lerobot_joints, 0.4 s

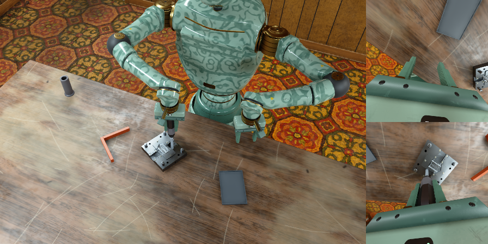R joints 111 13 -99 86 130 -101 84, 520 -20 159, 0 0 -100, 33 -94 0, 29. L joints 111 61 -105 125 119 -98 123, 427 260 122, 0 -1 -100, 51 -86 1, 56. Torso joints 236. Base. Camera 1304 407 1279, -57 -27 -77, -41 91 -2
{"right_j1.pos": 111.2, "right_j2.pos": 13.0, "right_j3.pos": -99.2, "right_j4.pos": 86.3, "right_j5.pos": 130.1, "right_j6.pos": -100.8, "right_j7.pos": 83.6, "right_grip.pos": 26, "left_j1.pos": 111.2, "left_j2.pos": 61.3, "left_j3.pos": -104.8, "left_j4.pos": 124.9, "left_j5.pos": 119.1, "left_j6.pos": -97.8, "left_j7.pos": 123.3, "left_grip.pos": 51, "t1.pos": 235.6, "forward.pos": 0.0, "left.pos": 0.0, "turn_left.pos": 0.0}

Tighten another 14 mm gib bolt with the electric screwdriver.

{"right_j1.pos": 110.7, "right_j2.pos": 13.1, "right_j3.pos": -99.4, "right_j4.pos": 86.5, "right_j5.pos": 129.4, "right_j6.pos": -100.3, "right_j7.pos": 83.5, "right_grip.pos": 17, "left_j1.pos": 111.2, "left_j2.pos": 61.3, "left_j3.pos": -104.8, "left_j4.pos": 124.8, "left_j5.pos": 119.2, "left_j6.pos": -97.8, "left_j7.pos": 123.2, "left_grip.pos": 51, "t1.pos": 235.4, "forward.pos": 0.2, "left.pos": 0.0, "turn_left.pos": 0.0}
